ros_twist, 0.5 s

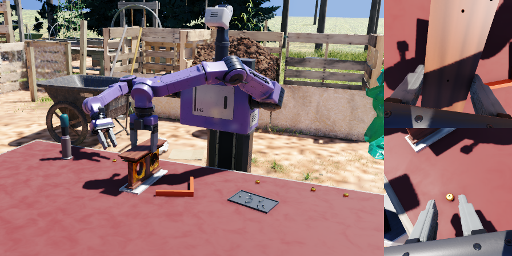R 405 -358 65, 28 65 -71, 92 -40 0, 36. L 524 -101 136, 1 0 -100, -6 100 0, 73. Base. Camera 1642 650 593, -86 -43 -27, -45 89 2

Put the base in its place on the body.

right_twist: {linear: {x: 0.000, y: 0.000, z: 0.000}, angular: {x: 0.00, y: 0.00, z: 0.00}}
right_gripper: {position: 0.036}
left_twist: {linear: {x: 0.000, y: 0.003, z: -0.006}, angular: {x: 0.00, y: 0.00, z: 0.02}}
left_gripper: {position: 0.060}
cmd_vel: {linear: {x: 0.000, y: 0.000}, angular: {z: 0.000}}
